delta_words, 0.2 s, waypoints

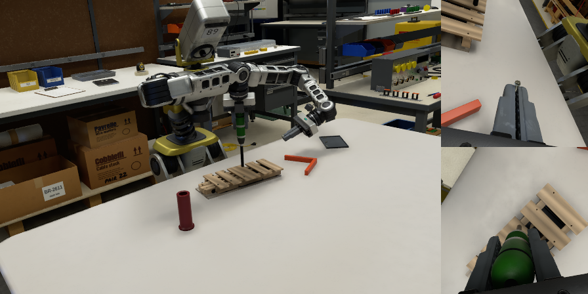R 45 436 1427, 1 96 26, 100 0 -5, 31. L 233 552 1598, -87 45 -20, -32 -21 92, 2. Base. Camera 1398, -2 34 94, 100 7 0

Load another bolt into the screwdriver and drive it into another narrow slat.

R down 5 tipaway 0 close 10 L left 22 up 5 near 11 tipnear 5 cw 6 tipleft 5 close 1 B500500500
